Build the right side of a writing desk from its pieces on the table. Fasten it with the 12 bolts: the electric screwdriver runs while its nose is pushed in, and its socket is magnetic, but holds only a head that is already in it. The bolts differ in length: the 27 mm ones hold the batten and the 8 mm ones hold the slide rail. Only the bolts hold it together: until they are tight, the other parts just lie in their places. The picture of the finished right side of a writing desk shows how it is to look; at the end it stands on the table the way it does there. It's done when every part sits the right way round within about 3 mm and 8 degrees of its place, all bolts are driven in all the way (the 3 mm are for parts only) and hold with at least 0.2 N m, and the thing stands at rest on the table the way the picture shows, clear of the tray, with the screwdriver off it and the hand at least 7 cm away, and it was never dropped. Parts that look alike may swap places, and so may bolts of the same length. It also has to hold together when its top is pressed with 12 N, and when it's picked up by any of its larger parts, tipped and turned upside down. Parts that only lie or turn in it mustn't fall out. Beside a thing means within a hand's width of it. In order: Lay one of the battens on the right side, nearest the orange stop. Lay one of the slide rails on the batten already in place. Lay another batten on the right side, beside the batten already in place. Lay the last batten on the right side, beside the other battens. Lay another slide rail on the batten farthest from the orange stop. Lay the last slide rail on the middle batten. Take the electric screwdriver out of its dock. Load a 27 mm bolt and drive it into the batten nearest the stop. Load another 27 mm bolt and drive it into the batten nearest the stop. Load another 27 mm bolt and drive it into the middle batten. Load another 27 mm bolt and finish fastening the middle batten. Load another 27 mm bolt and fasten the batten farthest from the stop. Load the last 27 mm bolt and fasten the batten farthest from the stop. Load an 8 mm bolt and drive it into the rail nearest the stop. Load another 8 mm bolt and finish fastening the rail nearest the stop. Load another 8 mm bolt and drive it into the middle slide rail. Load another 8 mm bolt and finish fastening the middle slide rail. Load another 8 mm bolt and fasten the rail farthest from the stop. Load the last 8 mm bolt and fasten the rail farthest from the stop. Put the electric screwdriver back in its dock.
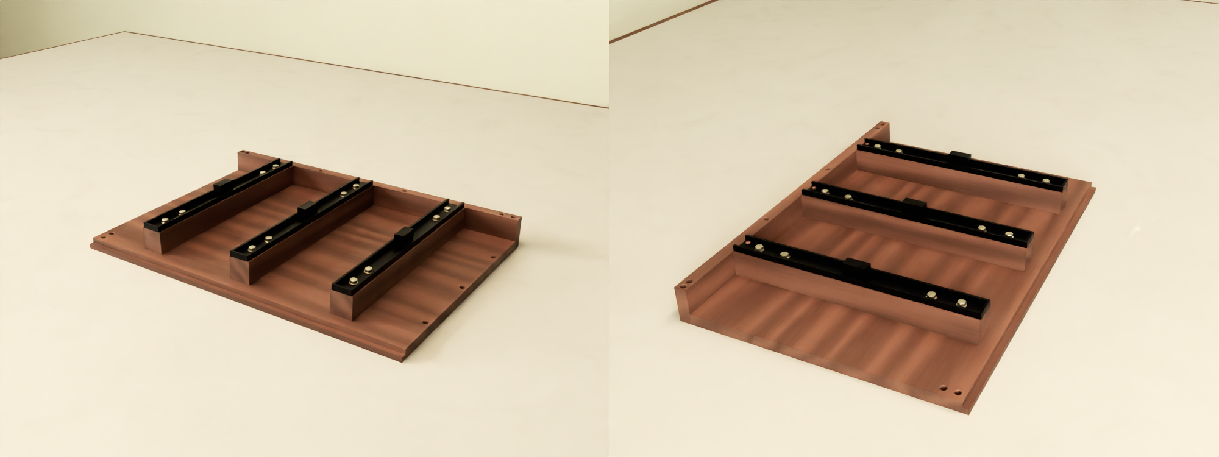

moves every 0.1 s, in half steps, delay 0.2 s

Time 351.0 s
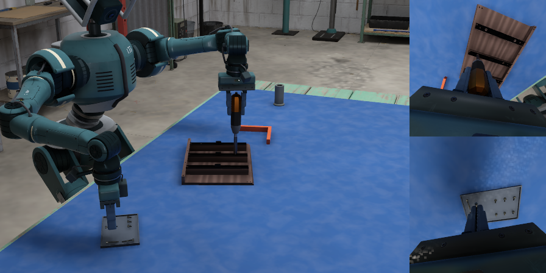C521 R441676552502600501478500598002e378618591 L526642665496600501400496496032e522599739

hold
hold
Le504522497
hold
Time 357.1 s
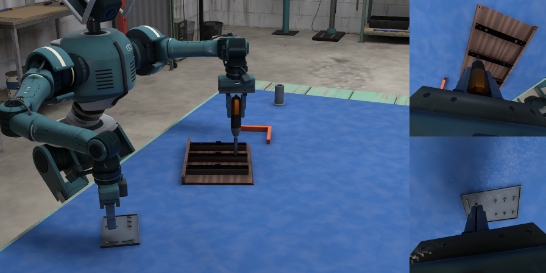C521 R441676552502600501478500598002e378617591 L526644664496600501400496496032e523606737

hold
hold
hold
L500512502
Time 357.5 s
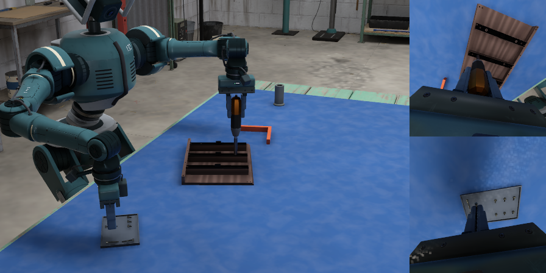C521 R441676552502600501478500598002e378617591 L526644664496600501400496496032e523606737

hold
hold
hold
hold
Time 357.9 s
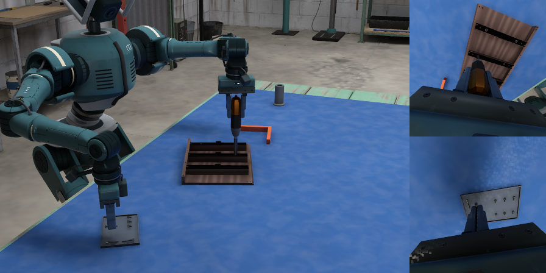C521 R441676552502600501478500598002e378617591 L526644664496600501400496496032e523606737

hold
L500512500
hold
hold
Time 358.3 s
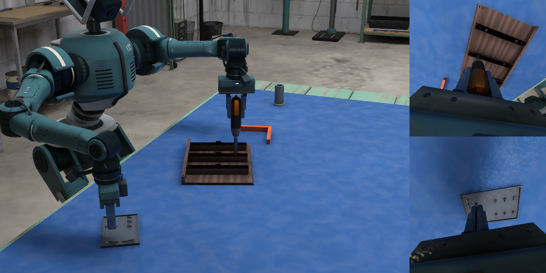C521 R441676552502600501478500598002e378617591 L526645664496600501400496496032e523606737

hold
hold
L500512502
hold
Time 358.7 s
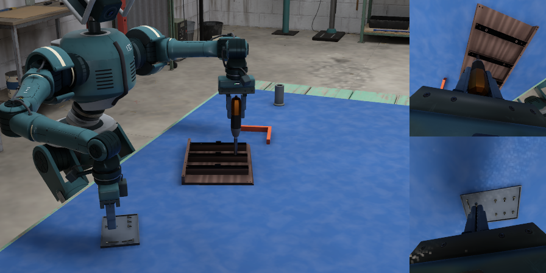C521 R441676552502600501478500598002e378617591 L526645664496600501400496496032e523606737

hold
hold
hold
hold
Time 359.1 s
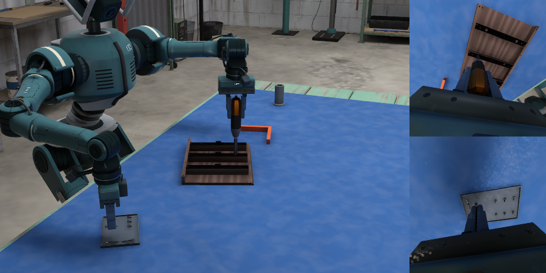C521 R441676552502600501478500598002e378617591 L526645664496600501400496496032e523606737

hold
hold
Le500518498
hold
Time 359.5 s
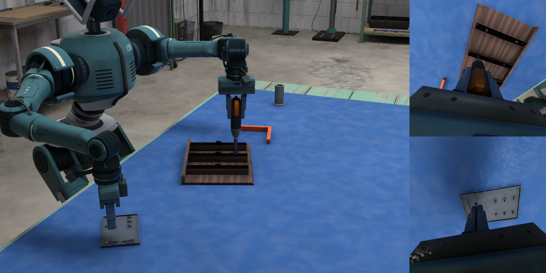C521 R441676552502600501478500598002e378617591 L526645664496600501400496496032e523606738

L500512500
hold
hold
hold
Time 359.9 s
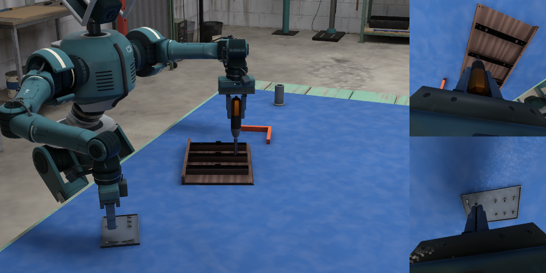C521 R441676552502600501478500598002e378618591 L526645664496600501400496496032e523608737

hold
hold
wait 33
R503500504500494498500
R506500509501484496500 L500508500
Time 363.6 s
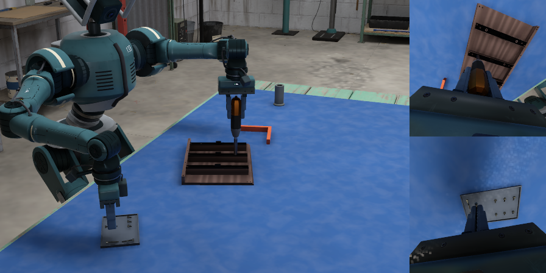C521 R441676552502600501478500598002e378618591 L526645664496600501400496496032e522608737

R511498516502464489500 L496506501501500496500e501488504
R515494526503444483500 L488502500501500492500
R518494535502430479500 L480502501499500484500e499482506
R521494541502420477500 L468506502499502474500
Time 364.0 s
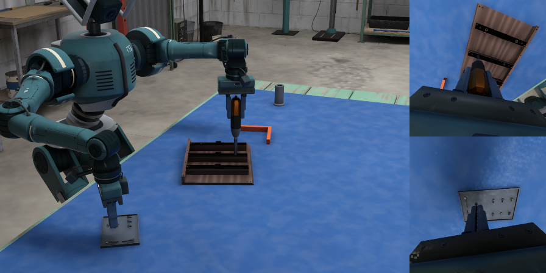C521 R442676554506600502464500593002e376618591 L525645664498600501400498496032e523606737

R522490543498416474500 L464506502501500469500
R522488543495416470500 L462510503500500467500
R522490543493416469500 L468510502499500474500
R524488543488418468500e474500504 L476506502501500482500e496484487
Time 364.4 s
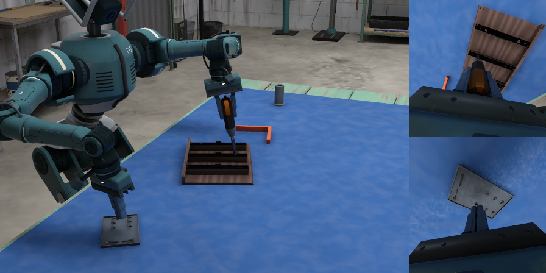C521 R447674562521597510419511558002e370620591 L519644664517599500401517497032e522603737

R522490545484418466500 L482498503502500489500e494478491
R522490543481420463500 L486486502e493474497
R519488541479422461500e476506504 L485474495499498504500
R520486543477424459500 L477464484493494509500
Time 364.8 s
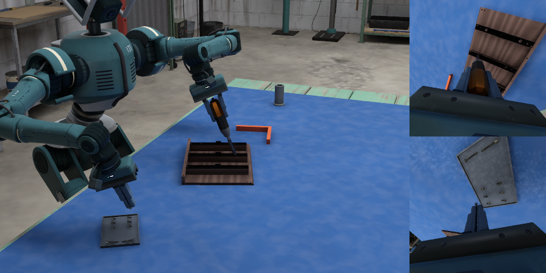C521 R452671571535592519407536497002e364621592 L513645665532595500405532497032e521599735

R520486545472426458500 L468464465483488521500
R520490545470428456500 L458466444473484533500
R520488545465430453500 L449468430467478542500
R518486546463434452500 L444468421466476549500
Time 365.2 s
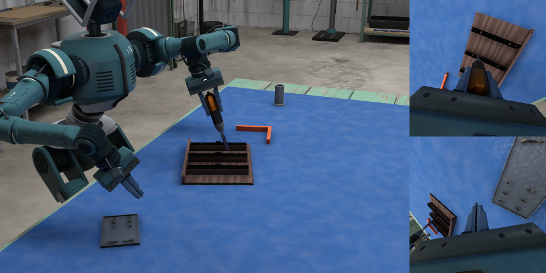C521 R457669581549583527439555442002e359622594 L508639661524597496403523491032e520596733

R518486546461436450500 L441468417467474554500
R520488543459438450500 L441468419470474558500
R519488541455442449500 L446470424473478555500
R520488543452444447500 L451472429478480550500
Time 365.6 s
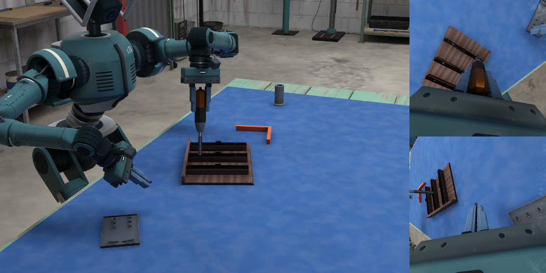C521 R461665591562571534497544410002e355625595 L496632645490596473406482472032e519601728

R517486540455450449500 L462480446484484539500
R516484536460456454500 L473492464488490526500
R515486528470468467500 L484500480492496514500
R512488522482480479500 L492502491
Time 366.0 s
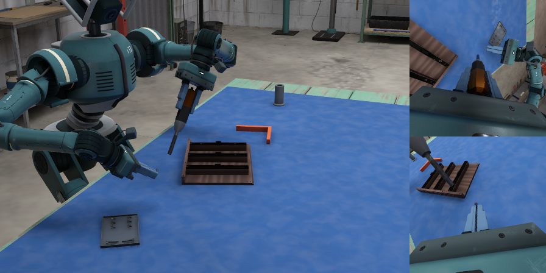C521 R466662600572558539546503411002e352628596 L485628630462581456425445464032e517608723

R506490513492490489500 L498502498
R503494508
R501496504
hold
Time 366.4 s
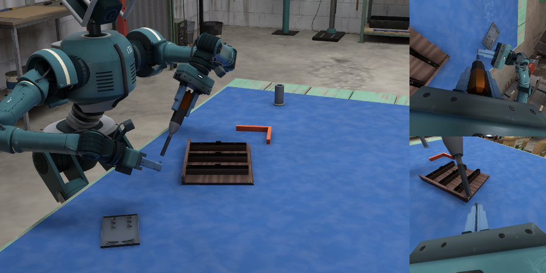C521 R468659605575551542558480421002e353630597 L483628627458577452429439465032e516611722

hold
hold
hold
L500498500
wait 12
L502500498495508495500
L503502491487524484500
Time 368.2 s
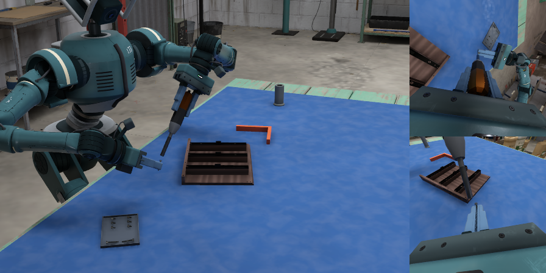C521 R469659605575551543558480421002e353630597 L483628627458577452429440465032e516611722

L502504489479542475500
L500504490474556468500
L500506490471558464500
L499506494474550468500
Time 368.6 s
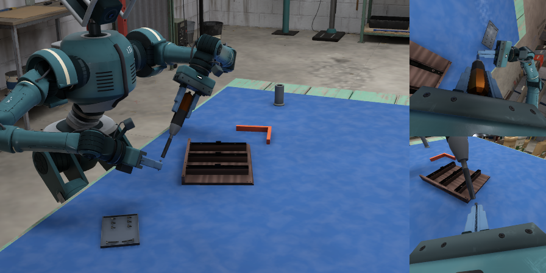C521 R469659605575551543558480421002e353630597 L484629625458578453418446484032e516611720

L497504496482536477500
L495502497490516492500
L495500497500498502500
L495498497508484511500
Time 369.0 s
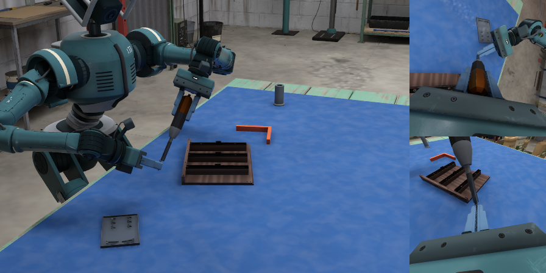C521 R469659605575551542558480421002e353630597 L483630623459579454409467525032e515613719

L495496497516468520500
L498498498524450530500
R500498500 L500500500529438538500
L502500500529436540500
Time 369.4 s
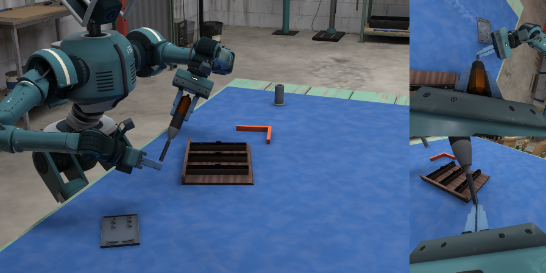C521 R469659605575551542558480421002e353630597 L483630623458579454409460513032e514612718

L502498502530434542500
L500498502532430543500
L500498500534430543500
L500498500534430543500
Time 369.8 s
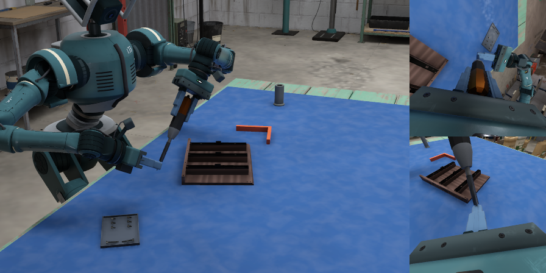C521 R469659605575551543558480421000e353630597 L482631623458577452432438460032e515612719

L500500500527442536500
L500500502513470518500
hold
L500498500500500500500
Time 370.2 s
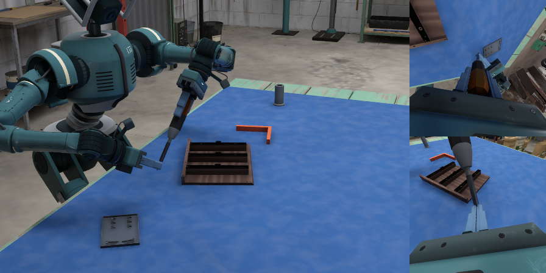C521 R469659605575551543558480421000e353630597 L482631624459576450482439423032e515610720

hold
hold
hold
L500498500498502500500
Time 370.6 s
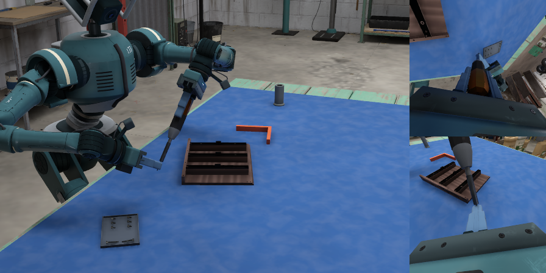C521 R469659605575551543558480421000e353630597 L482631624459576450485440421032e515610720

L500498500487524486500
L500498500474554466500
L500498500466572455500
L500498500463576454500
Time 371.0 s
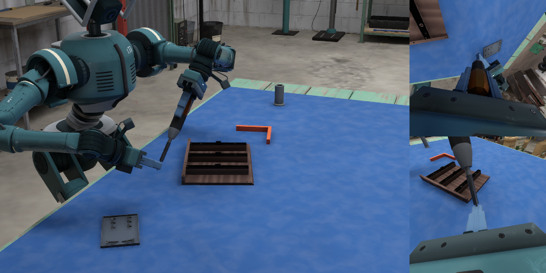C521 R469659605575551542558480421000e353630597 L482631624459576450477438425032e515611720

L500498498461578452500
L498500498462578454500
L498500500463576454500
L498500500464570458500
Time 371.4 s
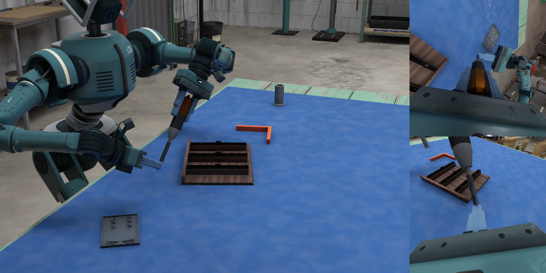C521 R469659605575551542558480421000e353630597 L483631623458578453424442472032e515612719

L500498500480538477500
L500498500498504498500
L500498500505490507500
hold
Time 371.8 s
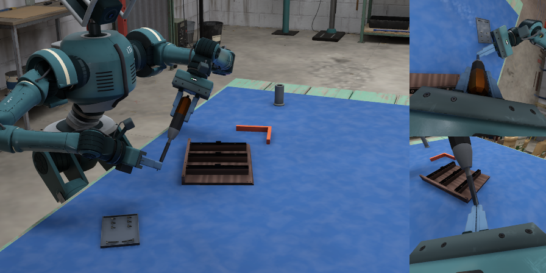C521 R468659605575551542558480421001e353630597 L483631623459579454409466523032e515613718

hold
L498498500498500500500
hold
hold
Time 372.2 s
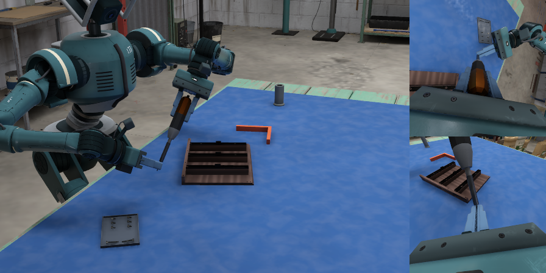C521 R468659605575551543558480421002e353630597 L483631623459579454409463518032e514613718

R500500500500500500514
R502502502500500500507
hold
R500500500
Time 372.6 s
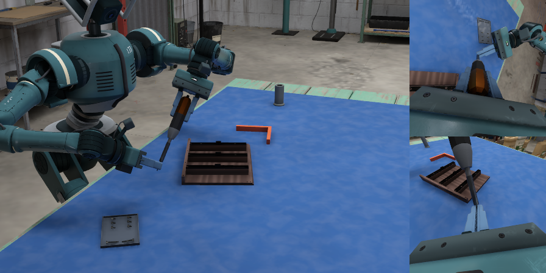C521 R468659605575551542558480421003e353630597 L483631623459579454409463518032e515613718

hold
hold
hold
hold
hold
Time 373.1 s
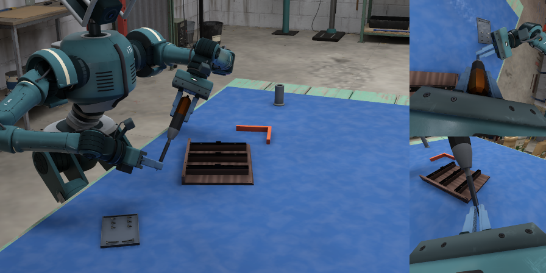C521 R469659605575551543558480421007e353630597 L482631623459579454409463518032e515613718

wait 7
R498498498
R496498499
R491496493498500502500 L503498506502500500500
R485494486499502504500 L506498513506500497500
R483498471498506513500 L512500534513498492500
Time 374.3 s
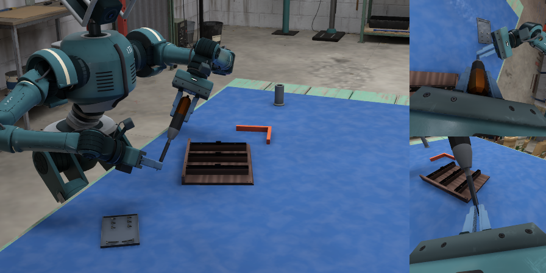C521 R468659605575551542558480421007e353630597 L482631623459579454409463518032e515613718

R482506452496508523500e505480495 L520500559522496484500
R480516432494512536500 L529500582529494479500
R479524416494518546500 L531500598536492475500
R480530410492520550500 L535502606540492473500
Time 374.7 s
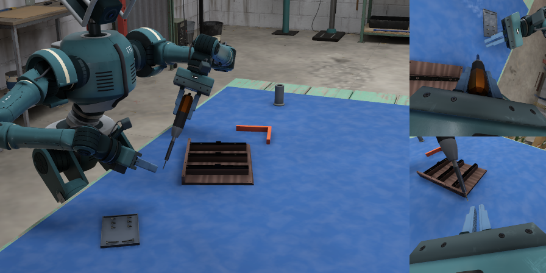C521 R465659598571559539557484420007e352627596 L485631630465586462406468513032e516609721

R480530408491522552500 L537500609540492473500
R480528408489524553500 L533502596534494476500
R482526406485524551500 L524504577527496481500e503460530
R479526404482526550500 L515508550518496489500
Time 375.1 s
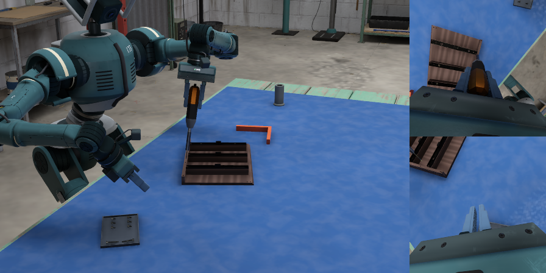C521 R460665579549583527548500412007e362625593 L493631653486598487401486501032e519600729

R478526406482526546500 L508510525509498494500
R479524416483524542500 L501510508
R482522432484520535500 L500506502502500500500
R488520455488512524500
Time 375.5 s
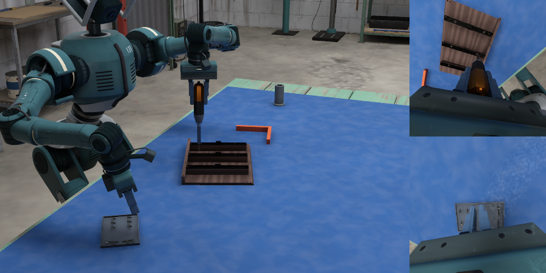C521 R455671558518598510529504405007e379622591 L497633665496600501400496497032e520596734

R493518473492506514500
R498512486 L500498500
R501508496498502502500
hold
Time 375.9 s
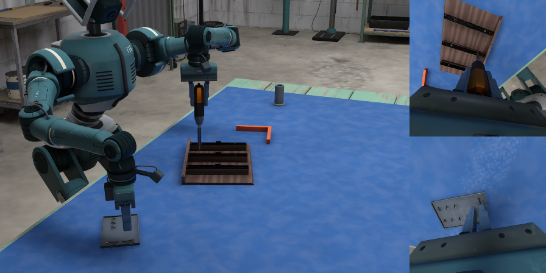C521 R452675547499600501518501402007e391621593 L497634665496600501400496497032e520596734

hold
hold
hold
hold
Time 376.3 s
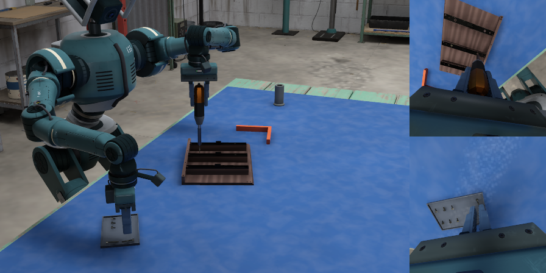C521 R452676547498600500517501402007e392621593 L497634665496600501400496497032e520596734

hold
hold
hold
hold
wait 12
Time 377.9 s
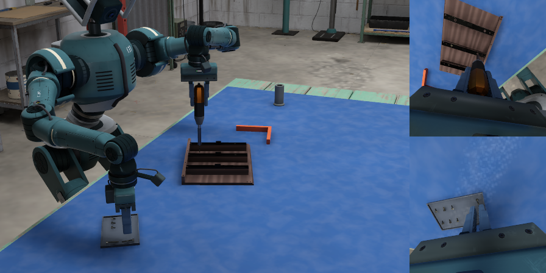C521 R452676547498600500518501402007e392621593 L497634665496600501400496497032e520596734

hold
hold
hold
hold
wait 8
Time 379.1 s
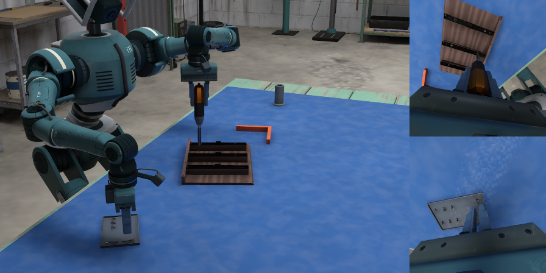C521 R452676547498600500518501402007e392621593 L497634665496600501400496497032e520596734

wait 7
R498506498 L500502500e500494502
R498512498 L500506502
R498520498500498498500 L500506502
R498526500 L500508500
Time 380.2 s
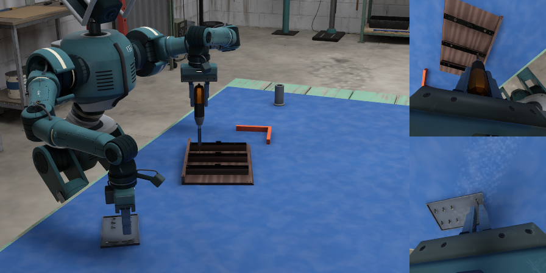C521 R452677546498600500517501402007e392621593 L497635665496600501400496497032e520596734

R498524500 L500508500
R498518500 L500508500
R498512500 L500504500
R500508500 L498502500
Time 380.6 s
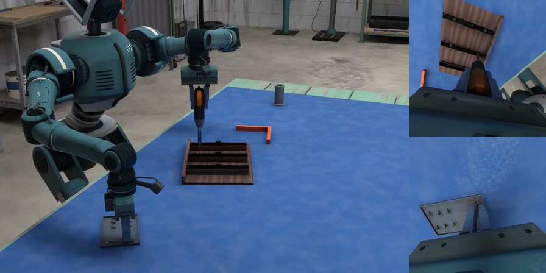C521 R452682546499600500518500402007e392623593 L497637665496600501400496497032e520597734

R500508500
R500510500
hold
hold
